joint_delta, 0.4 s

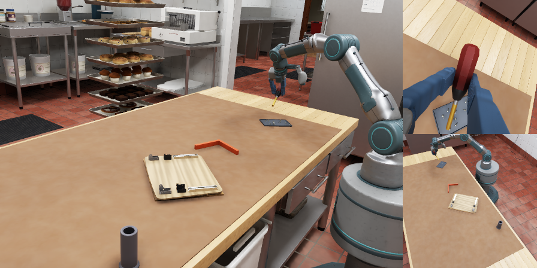R joints 25 43 66 -28 60 -114, 647 -405 140, 1 -47 -88, -98 -17 7, 30. Torso joints 6. Base. Camera -102 1410 609, 53 -77 -36, -81 -59 7

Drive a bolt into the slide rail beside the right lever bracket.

R451590360450556285470
